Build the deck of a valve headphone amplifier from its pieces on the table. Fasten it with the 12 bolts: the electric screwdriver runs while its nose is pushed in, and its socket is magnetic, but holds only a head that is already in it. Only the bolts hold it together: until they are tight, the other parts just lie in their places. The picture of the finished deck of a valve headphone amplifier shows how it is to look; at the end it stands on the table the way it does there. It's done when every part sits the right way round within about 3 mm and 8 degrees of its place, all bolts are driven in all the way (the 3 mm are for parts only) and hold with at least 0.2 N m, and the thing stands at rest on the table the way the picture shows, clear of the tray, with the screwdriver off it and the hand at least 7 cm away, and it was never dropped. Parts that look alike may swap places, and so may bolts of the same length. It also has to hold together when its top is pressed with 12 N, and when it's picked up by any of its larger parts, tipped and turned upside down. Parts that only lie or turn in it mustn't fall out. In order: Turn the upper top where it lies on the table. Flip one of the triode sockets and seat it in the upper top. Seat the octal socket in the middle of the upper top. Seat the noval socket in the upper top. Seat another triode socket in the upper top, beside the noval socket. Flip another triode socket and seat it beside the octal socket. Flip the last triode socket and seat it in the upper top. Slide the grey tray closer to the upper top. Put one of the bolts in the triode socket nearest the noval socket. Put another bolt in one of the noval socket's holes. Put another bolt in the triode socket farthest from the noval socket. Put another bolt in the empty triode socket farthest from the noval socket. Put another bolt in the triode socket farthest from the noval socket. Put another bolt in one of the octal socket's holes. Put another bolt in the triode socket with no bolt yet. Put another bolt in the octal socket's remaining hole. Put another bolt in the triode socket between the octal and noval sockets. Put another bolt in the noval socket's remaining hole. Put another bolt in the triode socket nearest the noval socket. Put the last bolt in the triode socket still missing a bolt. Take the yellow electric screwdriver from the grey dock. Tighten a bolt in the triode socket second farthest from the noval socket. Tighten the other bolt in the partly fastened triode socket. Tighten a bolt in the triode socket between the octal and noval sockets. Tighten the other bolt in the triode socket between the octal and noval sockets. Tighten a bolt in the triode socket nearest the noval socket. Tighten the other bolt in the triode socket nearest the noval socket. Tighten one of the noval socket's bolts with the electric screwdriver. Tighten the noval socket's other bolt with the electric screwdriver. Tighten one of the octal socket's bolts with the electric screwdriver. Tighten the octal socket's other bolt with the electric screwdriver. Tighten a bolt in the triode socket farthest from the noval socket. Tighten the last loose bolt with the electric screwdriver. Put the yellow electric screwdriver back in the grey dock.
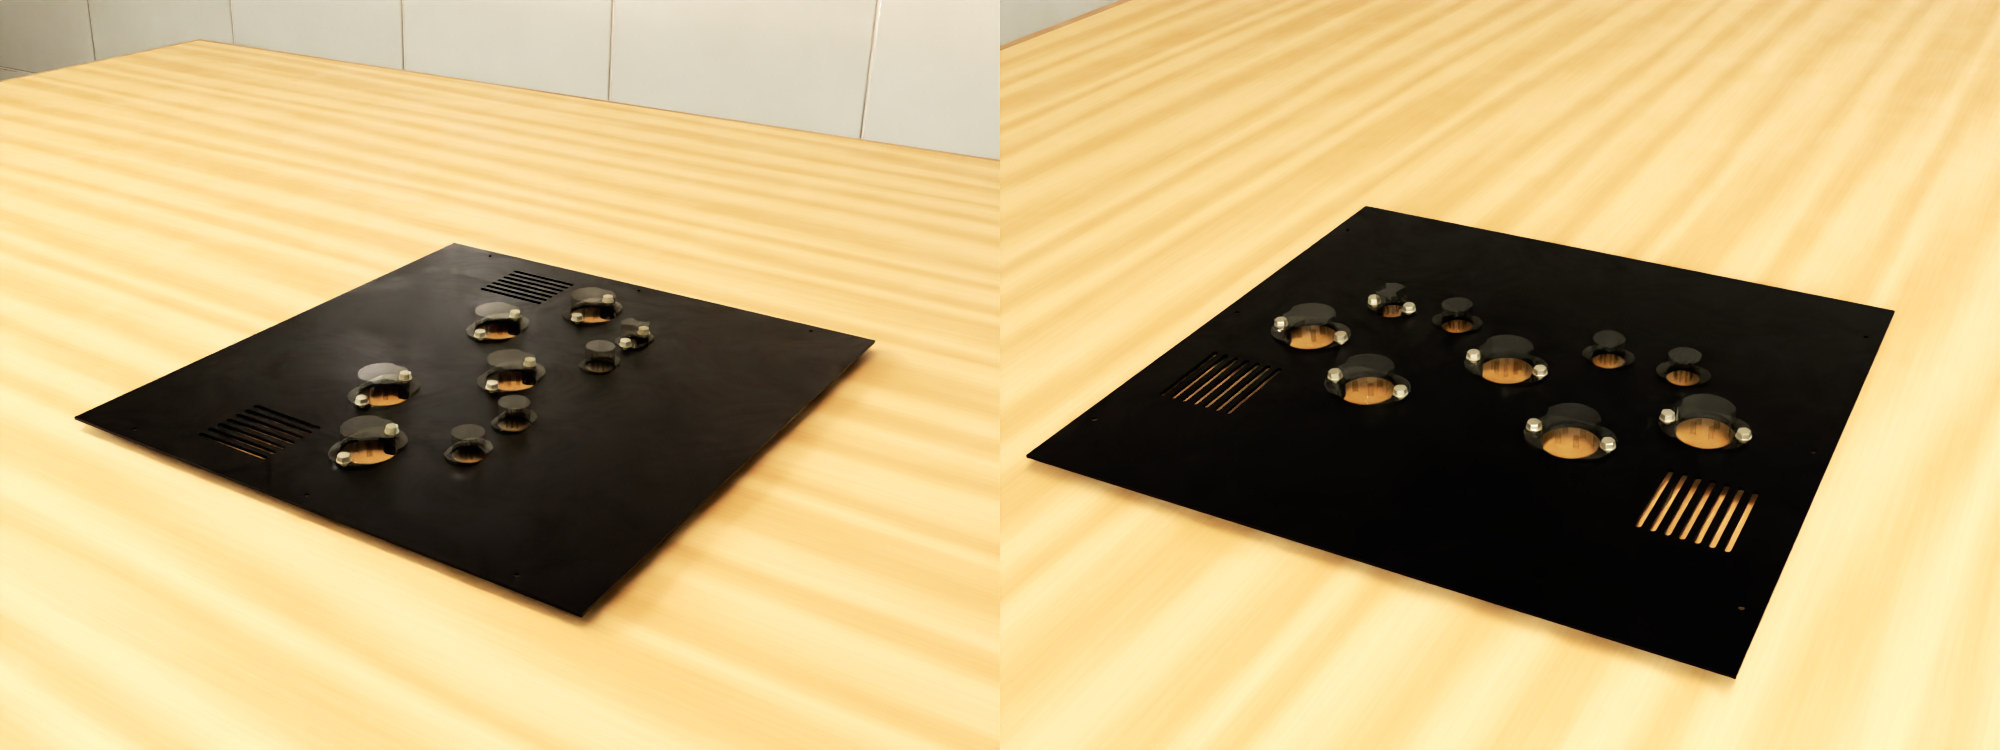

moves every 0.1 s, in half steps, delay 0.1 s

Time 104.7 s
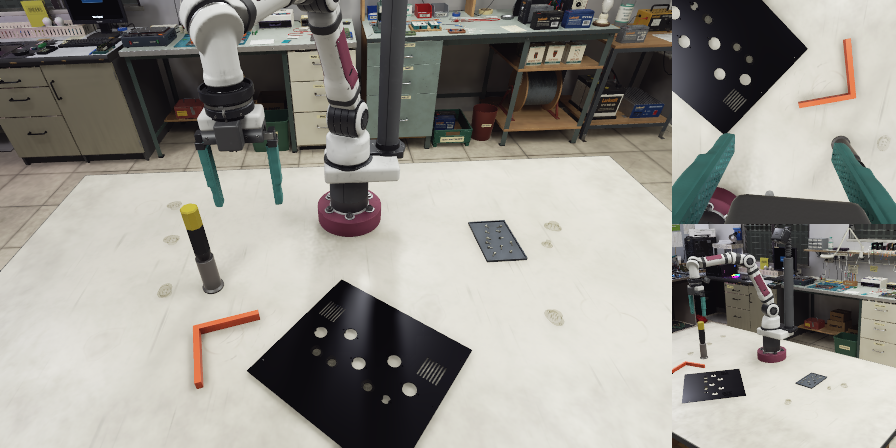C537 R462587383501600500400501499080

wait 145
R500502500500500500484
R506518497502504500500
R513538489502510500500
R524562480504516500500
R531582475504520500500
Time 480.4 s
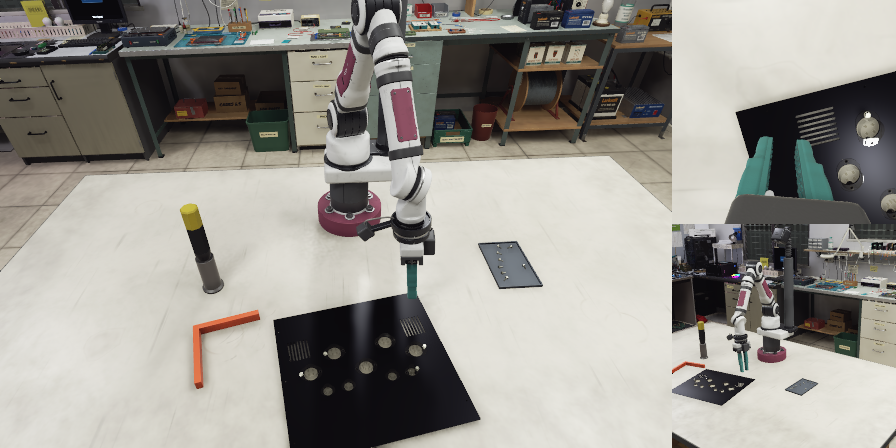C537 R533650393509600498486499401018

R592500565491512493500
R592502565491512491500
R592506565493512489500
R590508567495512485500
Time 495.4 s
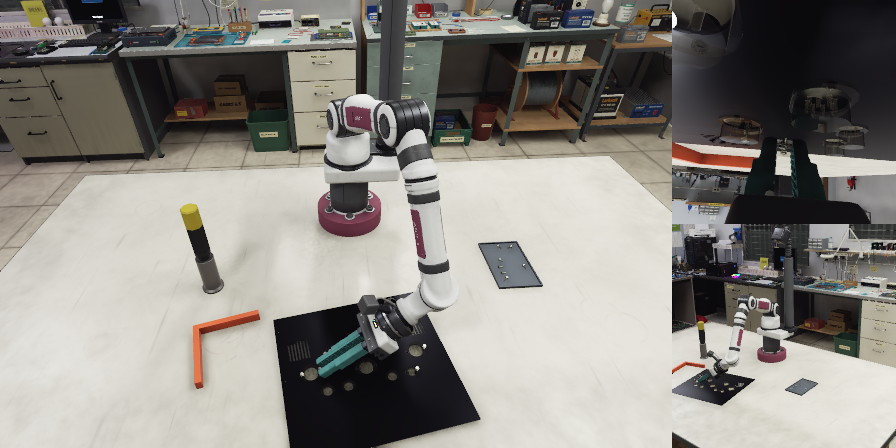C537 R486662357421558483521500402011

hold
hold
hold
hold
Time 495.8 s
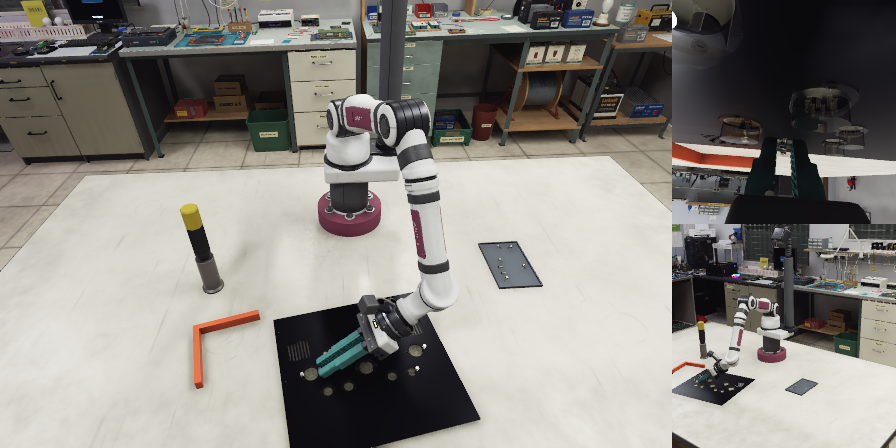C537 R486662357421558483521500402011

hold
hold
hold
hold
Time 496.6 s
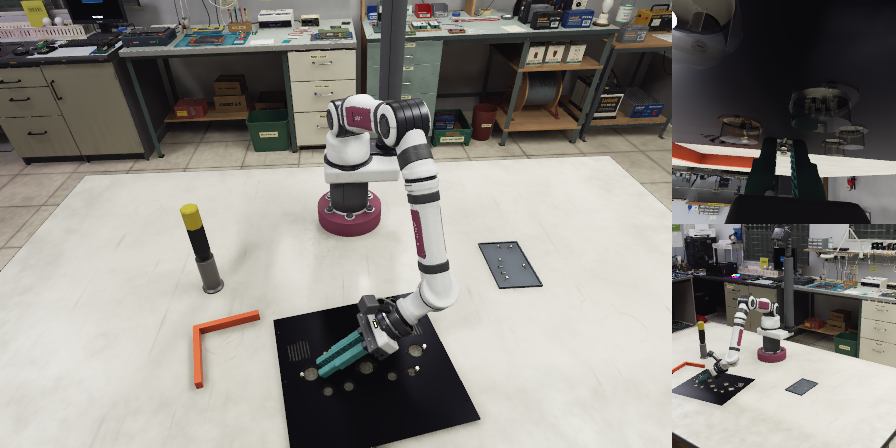C537 R486662357421558483521500402011

hold
hold
hold
hold
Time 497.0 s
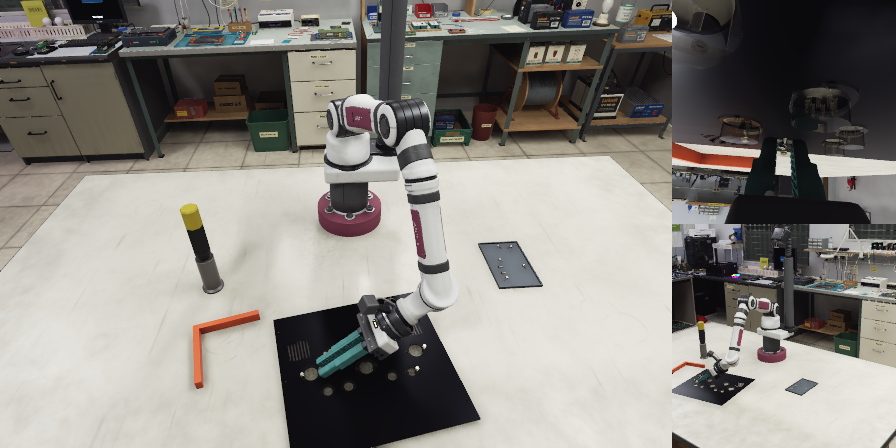C537 R486662357421558483521500402011

hold
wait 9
R500488500
R500468500500500500507
R519458514499502490500
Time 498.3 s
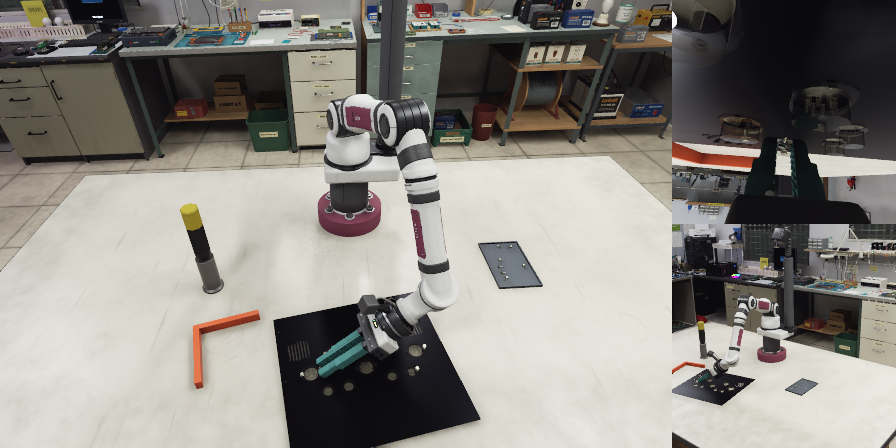C537 R486662357421558482522500402011

R549462535496504476500
R573470553495508465500
R585478560494510461500
R588484563494512457500
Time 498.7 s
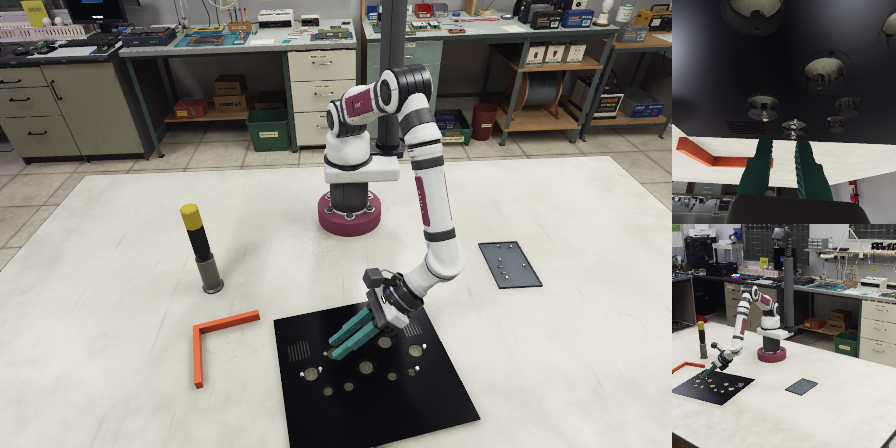C537 R494654363429568482519494402018

R592488563494514455500
R592490565494516455500
R592492567494518455500
R590492567494518455500
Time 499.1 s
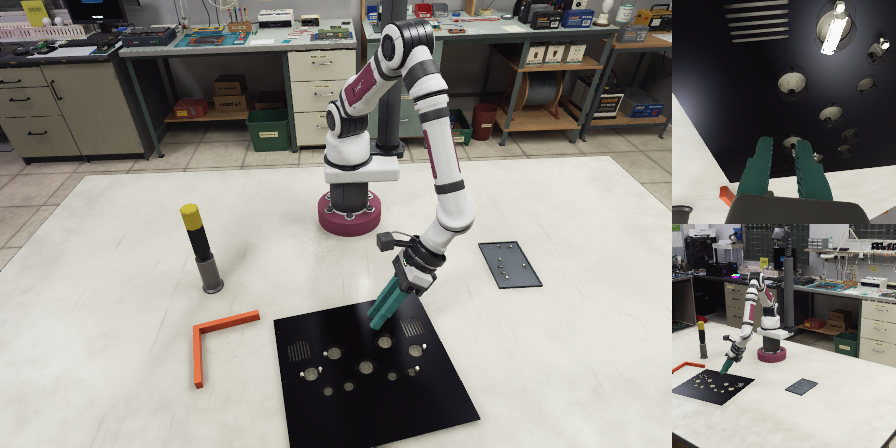C537 R512651376451585483508485402018

R592494567496518455500
R594496567498518456500
R592498567498520458500
R590500565500520460500
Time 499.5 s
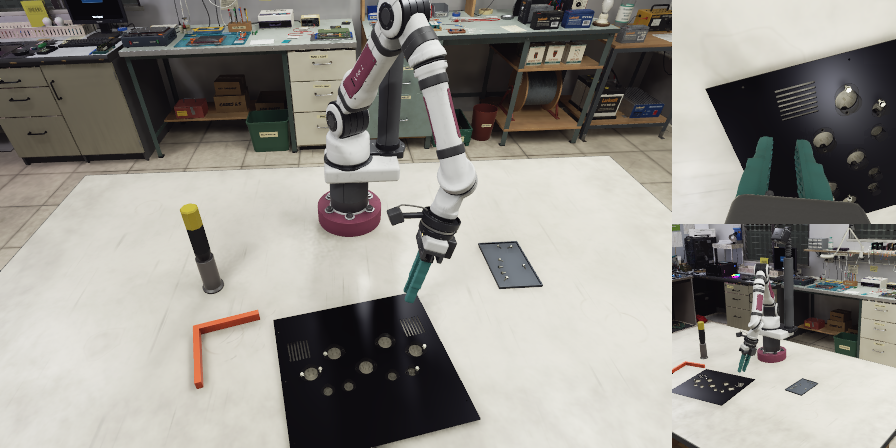C537 R531650389476595483491480402018

R592502565502518462500
R592506565502518462500
R592508565503518464500
R594510565503516466500
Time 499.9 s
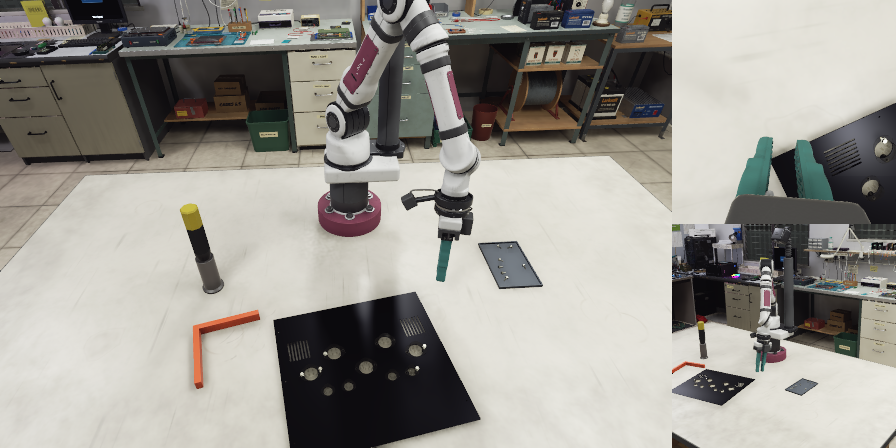C537 R549650402498599483473483405018

R596512567505514468500
R596514567505514470500
R594514567503514472500
R592516565502512474500
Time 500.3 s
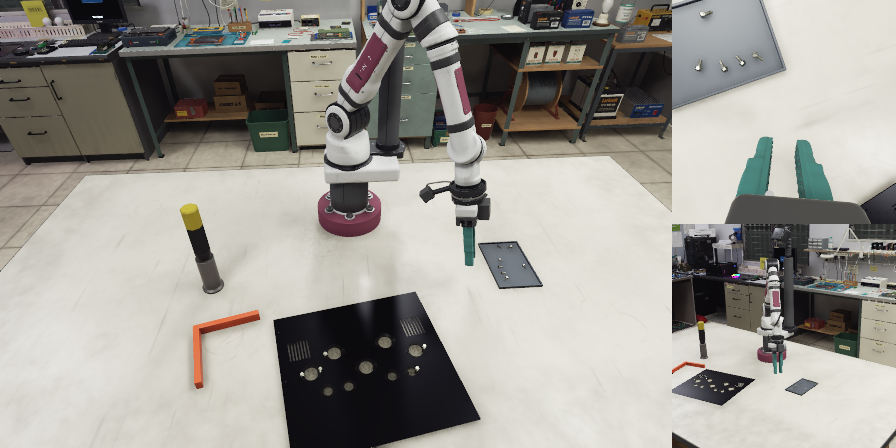C537 R568652415517597483460491409018

R588522565502512476500
R573530553502510480500
R553534539501506488500
R532528523501502492500
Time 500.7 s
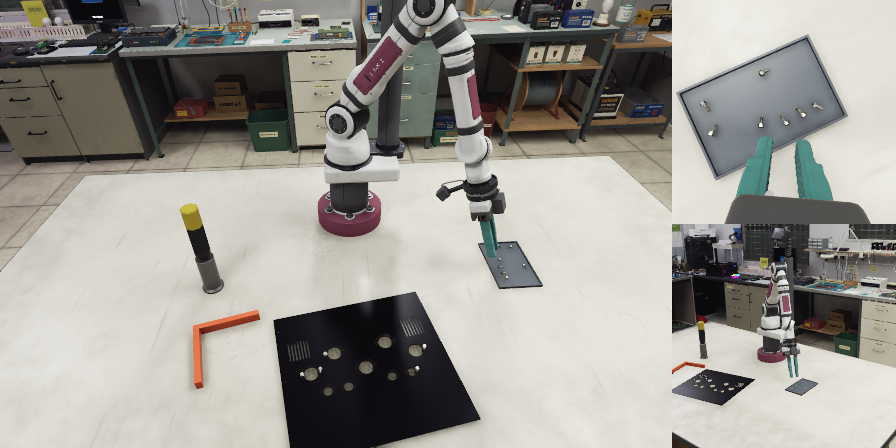C537 R583657426530594482452498412018

hold
hold
R502500502
hold
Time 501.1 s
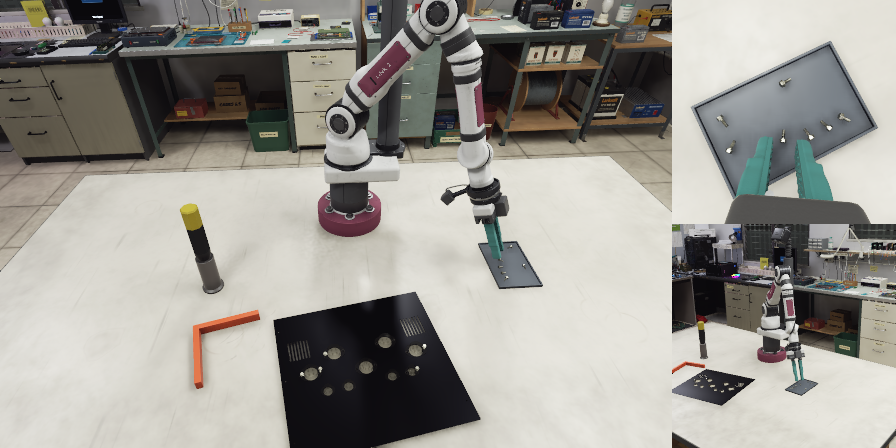C537 R587661428533593481451500413018

hold
hold
hold
hold
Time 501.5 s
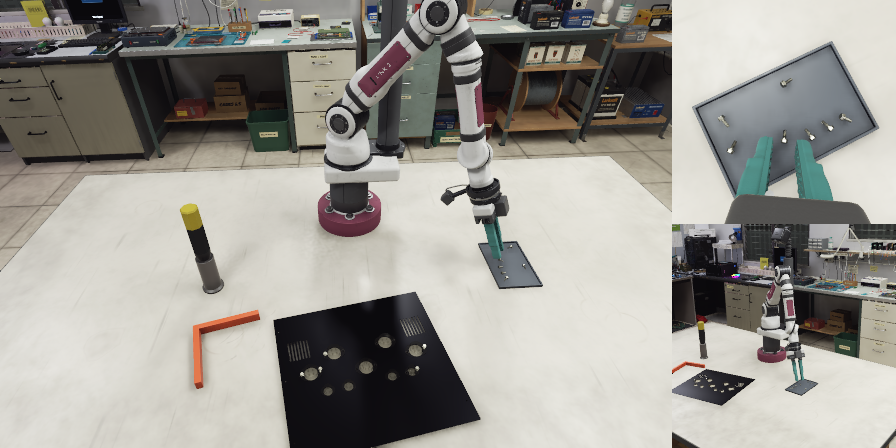C537 R587661429533593482451500413018

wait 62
R500500500500500500493
R502504500
R504512496
R506516497
R506516497
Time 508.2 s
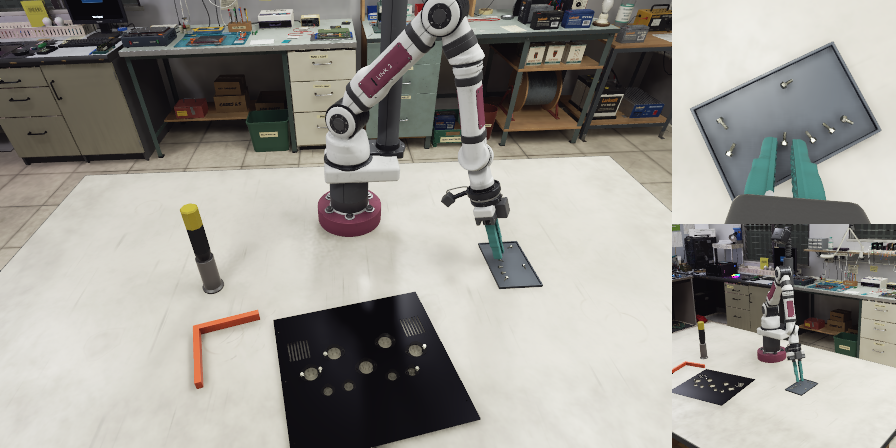C537 R588662428533593482451500413011

R504514498
R502512498
R502508498
hold
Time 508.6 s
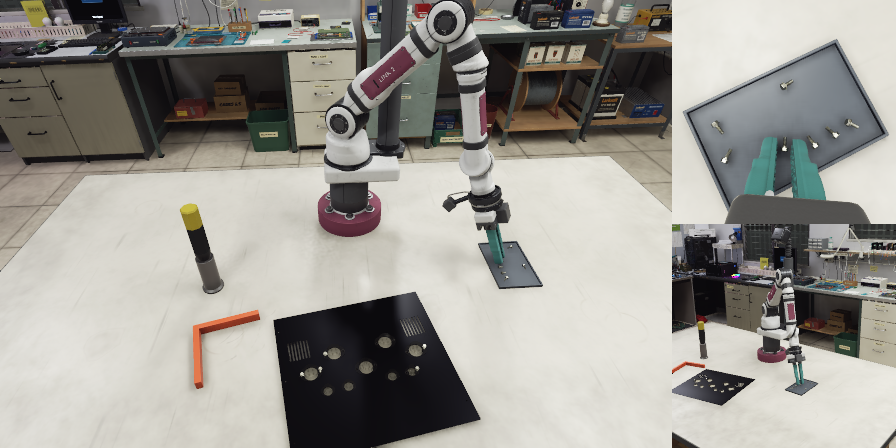C537 R589665428533593482451500413011

hold
hold
R500504500500500500489
hold
hold
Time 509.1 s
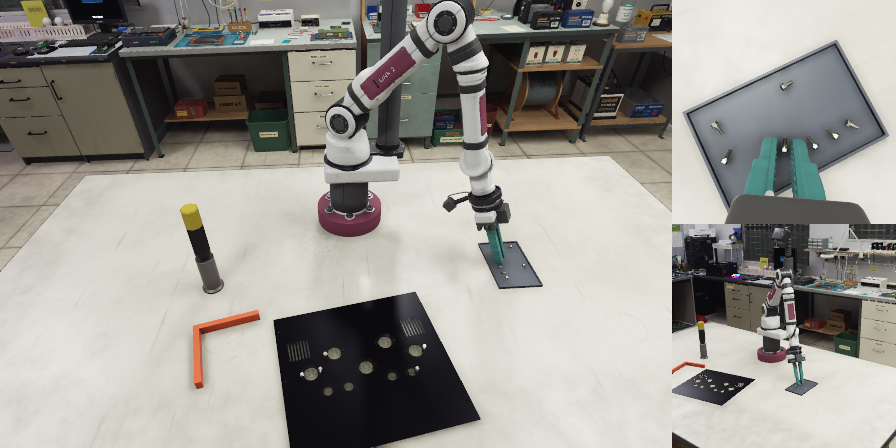C537 R589665428533593482451500413008

hold
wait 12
R500492498
R500472498
R483458484499496506500
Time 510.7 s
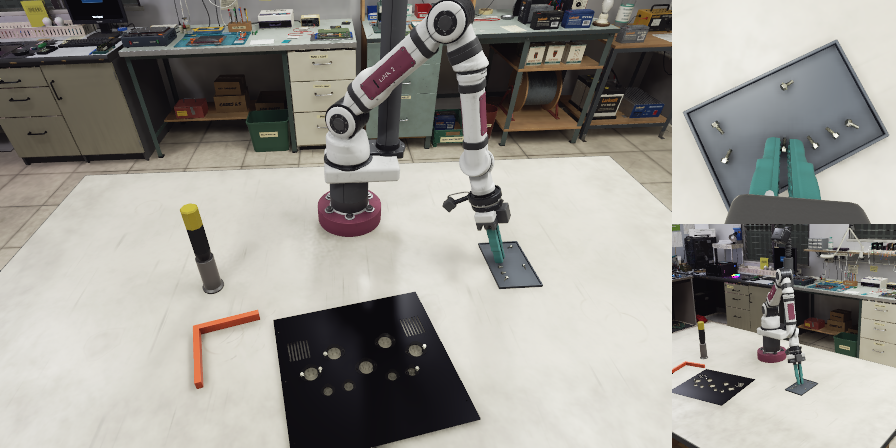C537 R589665428533593482451500413006

R453460461500490516500
R431468441500484524500
R419474426499480530500
R411478417497478532500
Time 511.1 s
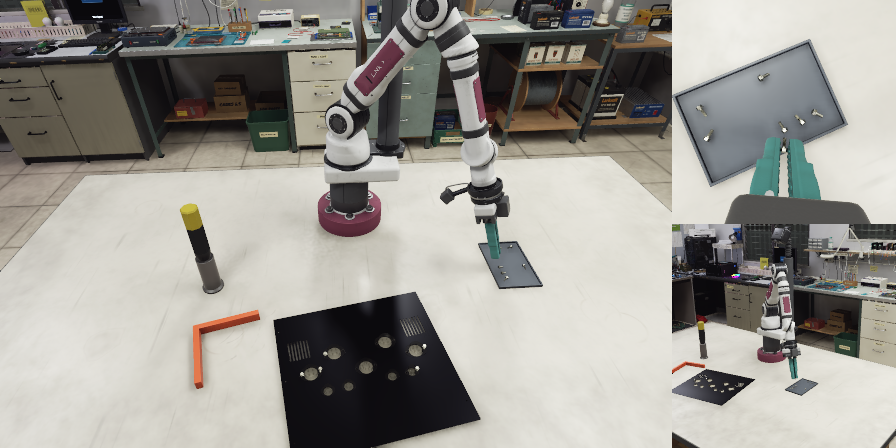C537 R582657422526595484457496410006

R409480417495478536500
R409482421494476540500
R409484423496476544500
R409488423498476546500
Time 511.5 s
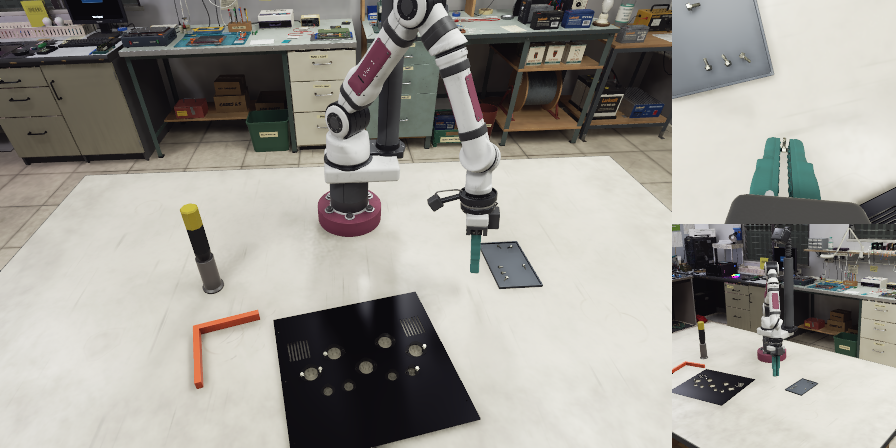C537 R564653406507599485474487404006

R413492423497476548500
R413494423499476548500
R413498423501476550500
R411502423503478553500
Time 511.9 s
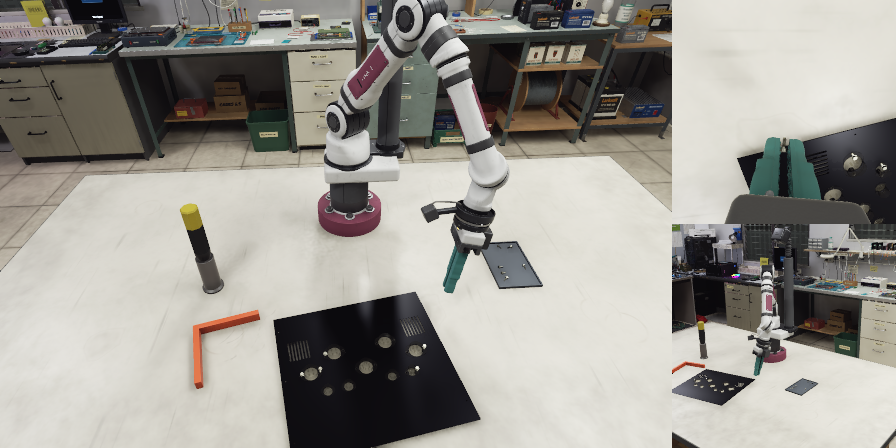C537 R547651391479597485496483401006

R413504425503480555500
R415508426505482555500
R415512424505486557500
R415516426505490555500
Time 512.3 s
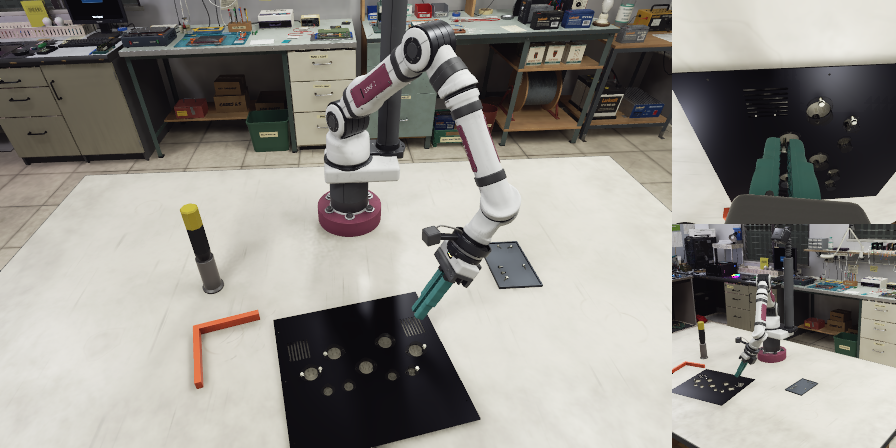C537 R529651376449584484515490402006

R418520428503492551500
R433526441500494540500
R457534462500496526500
R480530482499498514500
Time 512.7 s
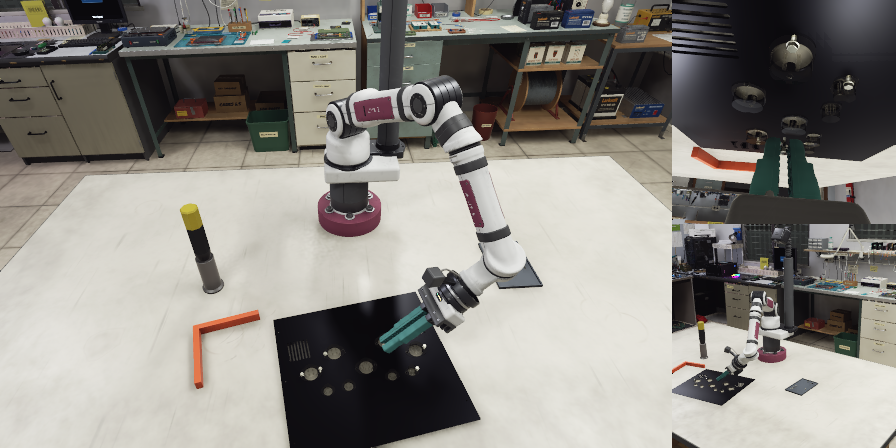C537 R513655362424563484521501402006

R493516493
hold
hold
hold
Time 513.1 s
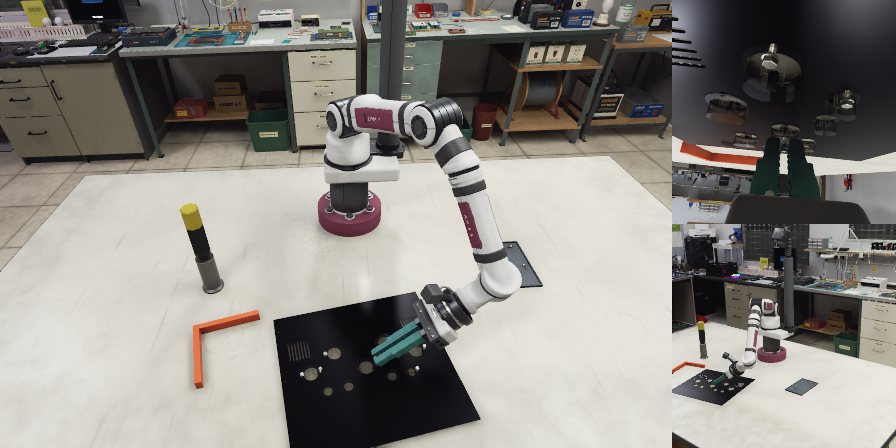C537 R511659360421559483522501402006

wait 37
R500504500
R500510500
R502512500
R502510500
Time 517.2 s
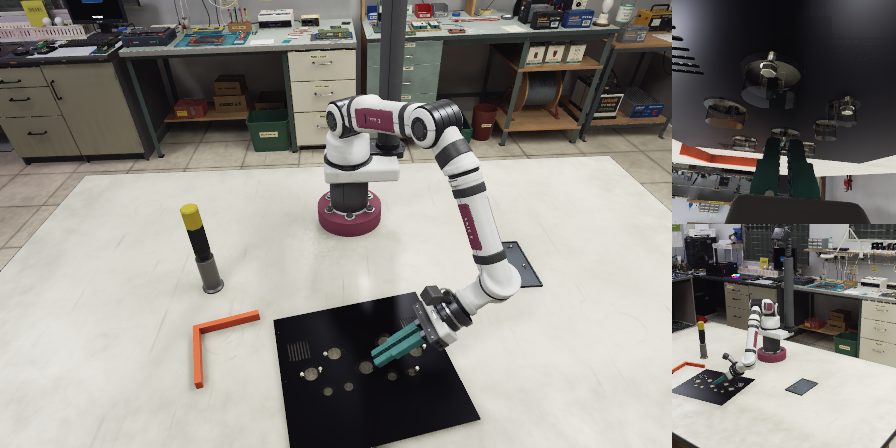C537 R511660360421558483522502402006

R502508500
R500506498
hold
R498502500
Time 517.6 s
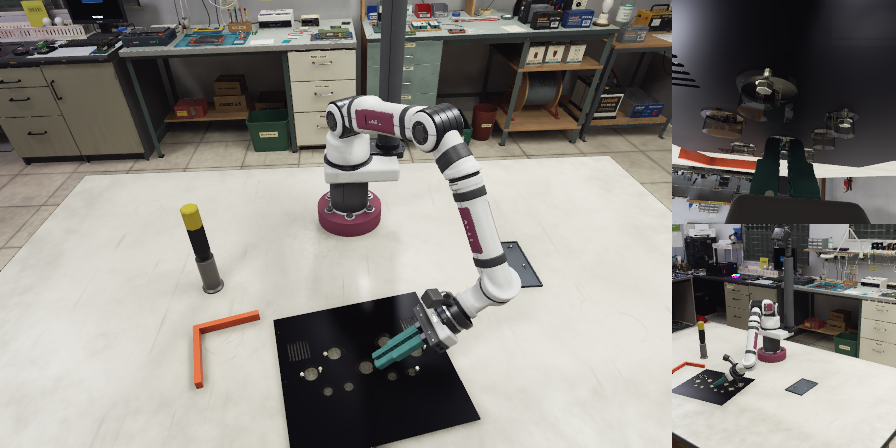C537 R511662360421558483522502402006

hold
R500500502
hold
R502500502
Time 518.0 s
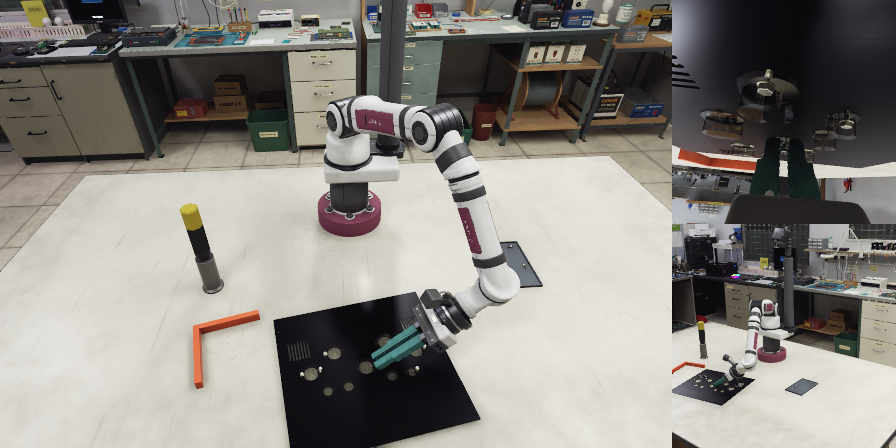C537 R511662360421559483522501402006

hold
R500504500
hold
hold
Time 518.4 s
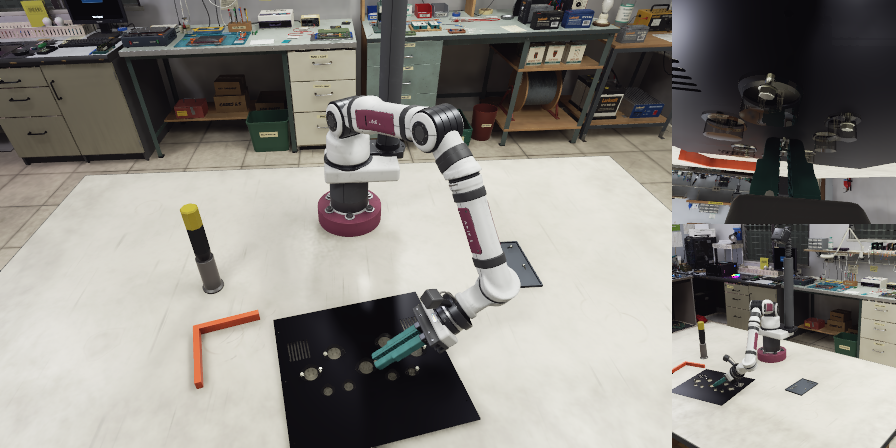C537 R511663360421558483522502402006

hold
hold
hold
hold
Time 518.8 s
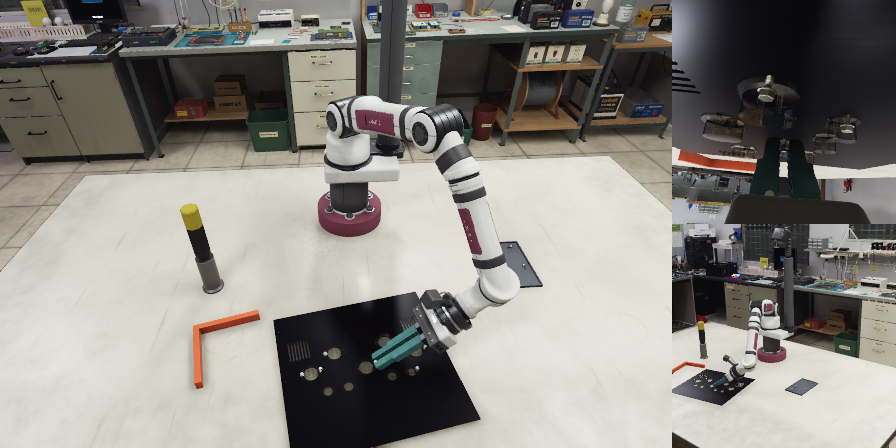C537 R511663360421559483522502402006

R500500500500500500514
R500500500500500500505
hold
hold
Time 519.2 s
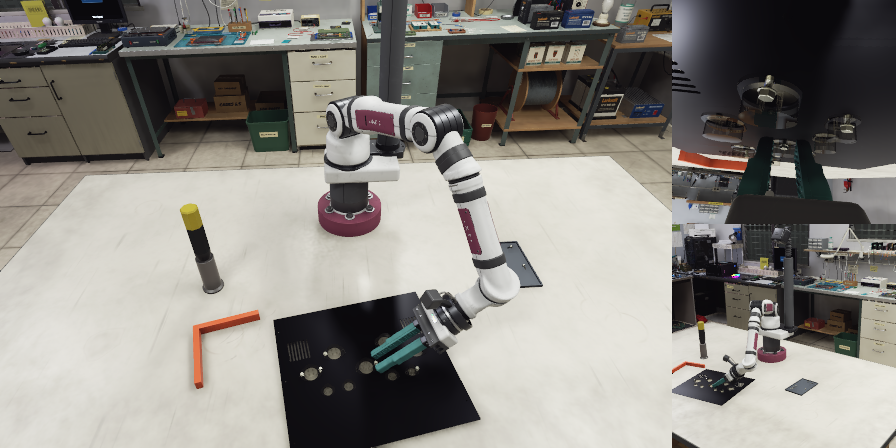C537 R511663360421559483522502402020

hold
hold
hold
hold
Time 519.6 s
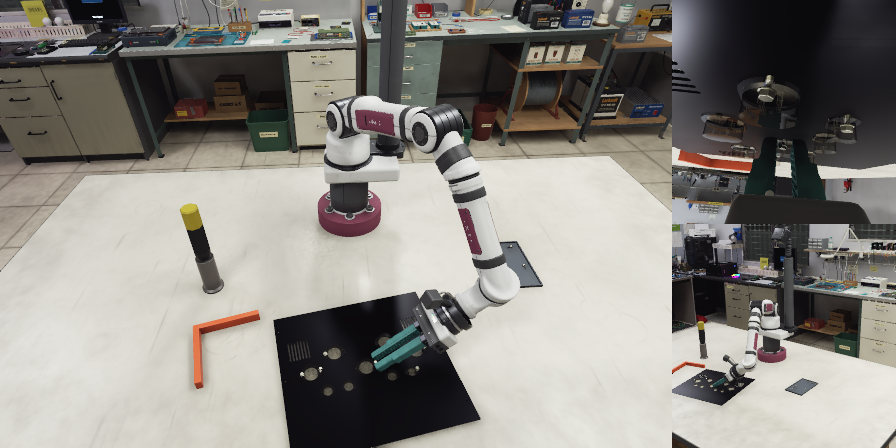C537 R511663360421559483522502402011

hold
hold
hold
hold
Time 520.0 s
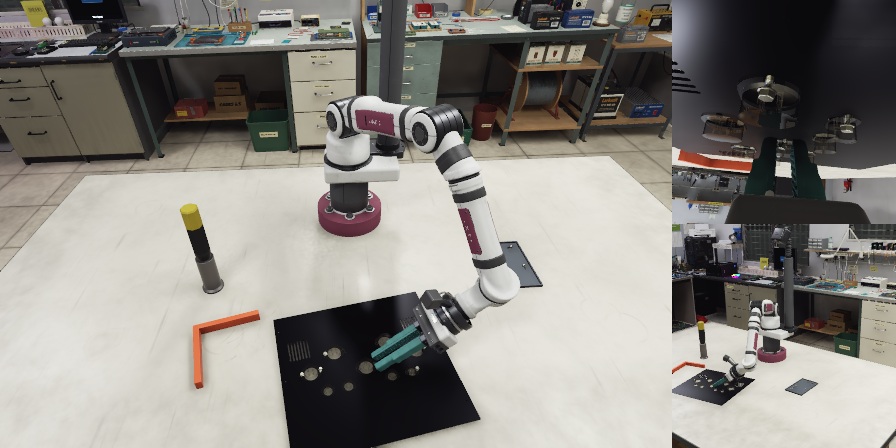C537 R511663360421559483522502402011

hold
hold
hold
hold
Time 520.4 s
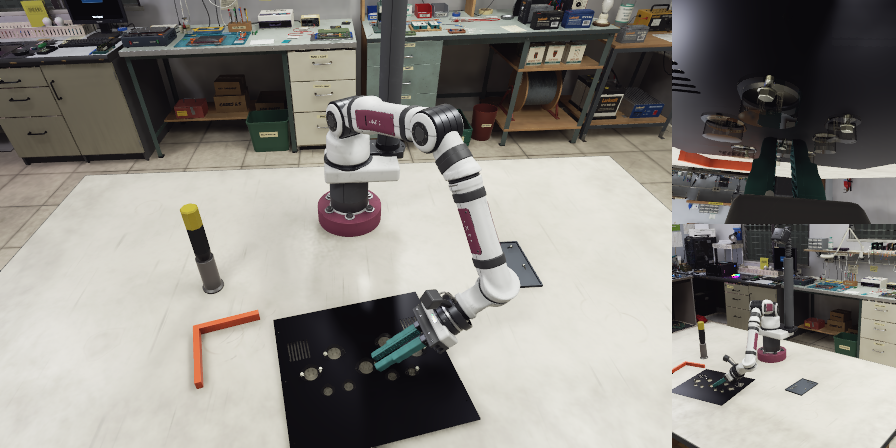C537 R511663360421559483522502402011

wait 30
R500496500
R500482500
R506466503500500498513
R530460521503498492500
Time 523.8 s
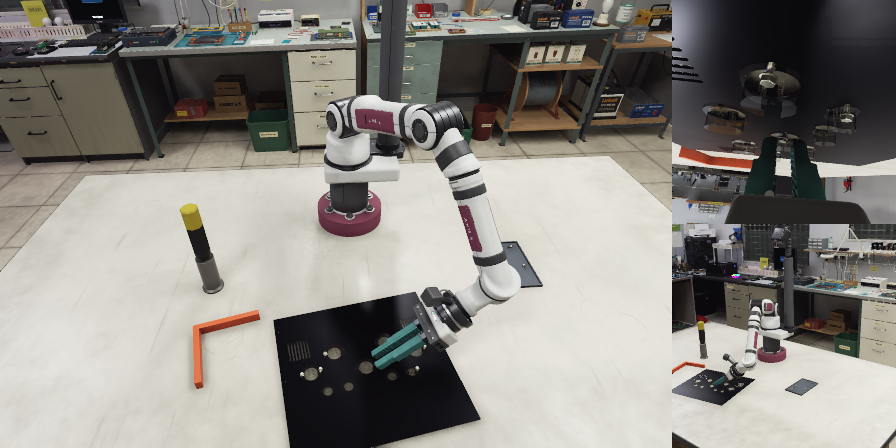C537 R511660360421559483522501402011

R558464540504496484500
R577474554504496478500
R585480558506498476500
R589484561506498474500
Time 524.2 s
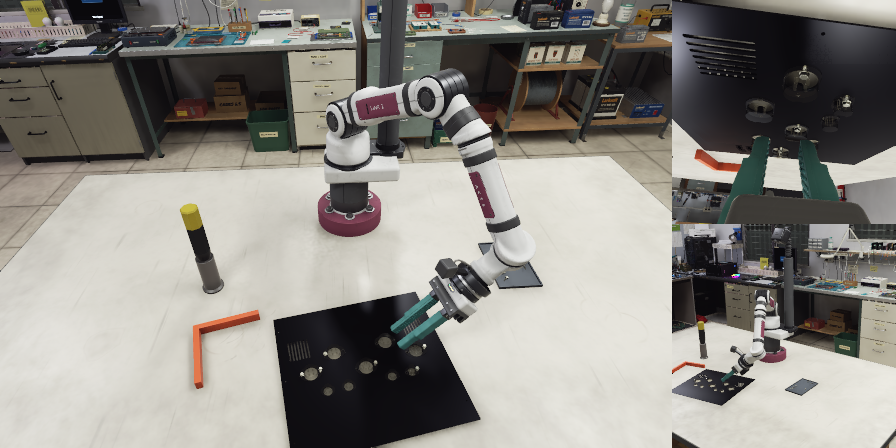C537 R523654368429568482525500403024

R591488561505498472500
R588490563505500470500
R588490563507500471500
R588492563507500471500
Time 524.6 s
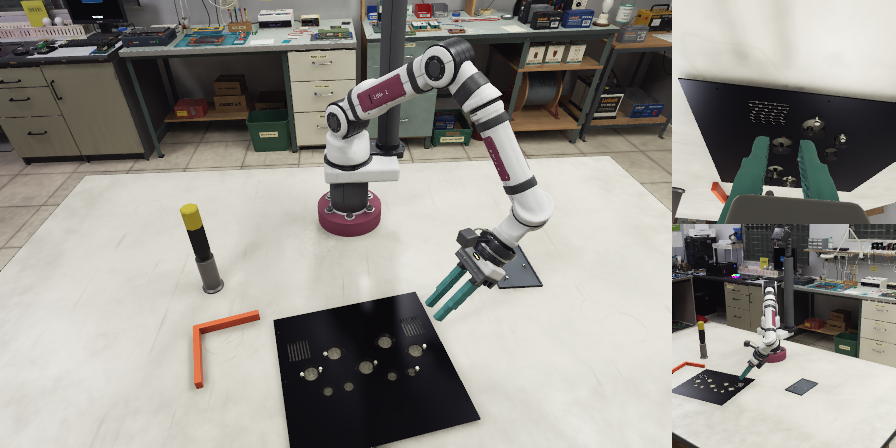C537 R541651381443580483526498404024

R589494561507502471500
R589498561507502471500
R593502561507502471500
R593506561509502471500
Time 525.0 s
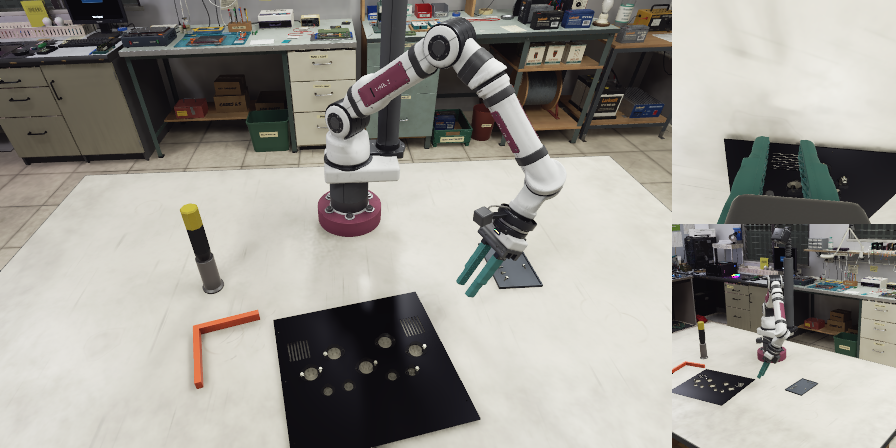C537 R559650393460590486526496403024

R591508559509504471500
R591510561509504471500
R590510563509504471500
R590514563511504473500
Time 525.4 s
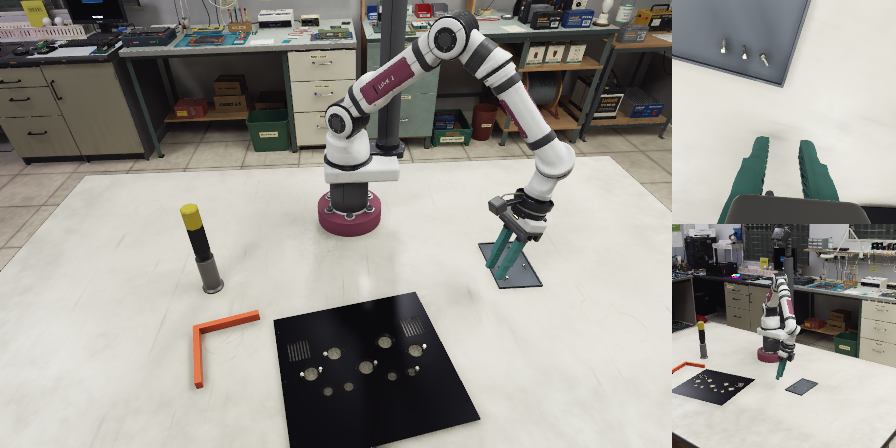C537 R577651405477597491523496403024

R589518561511506473500
R587524560510506475500
R579528556510506477500
R555536537508504483500
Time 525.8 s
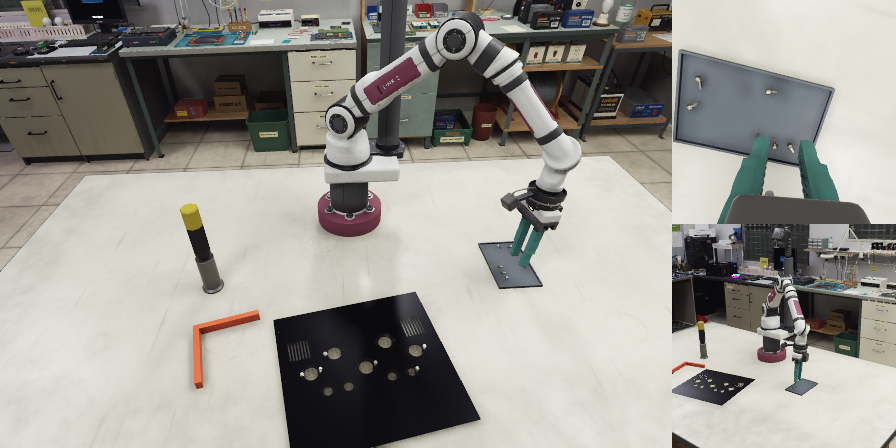C537 R595655418493600497519499402024

R530538519
R513526507503500494500
hold
R500502500
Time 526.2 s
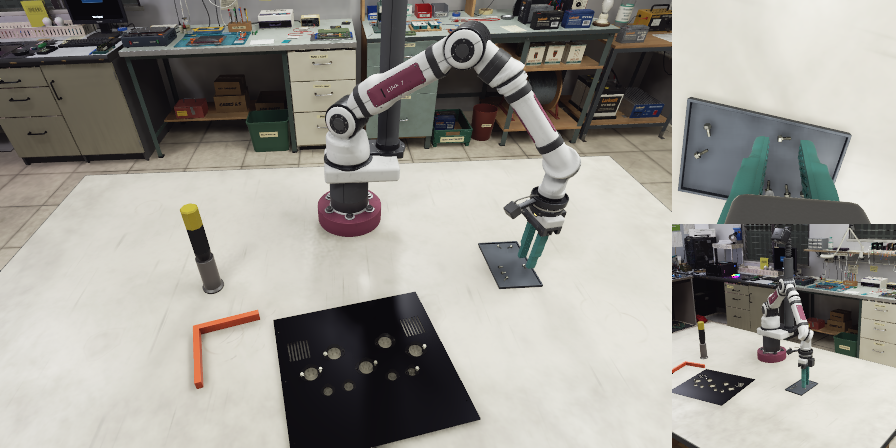C537 R601661421499600500518500402024

hold
hold
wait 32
R500502500500500500493
R500510500
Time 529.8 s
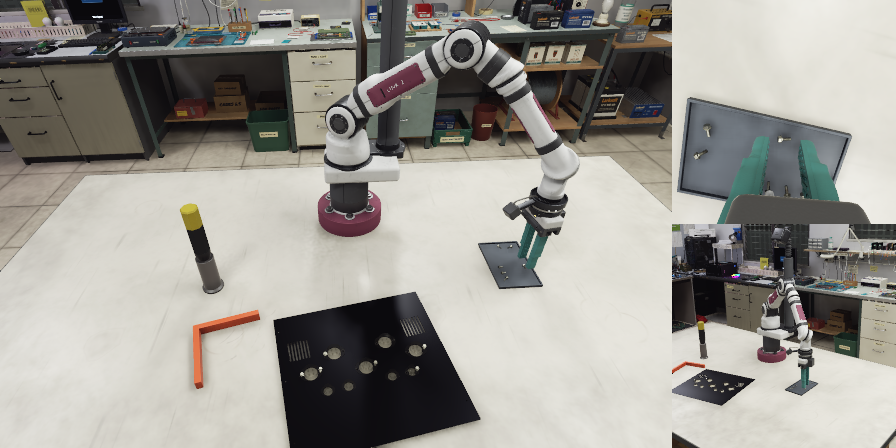C537 R601661421500600500518500402024

R500516500
R502518500
R502518500
R500514500
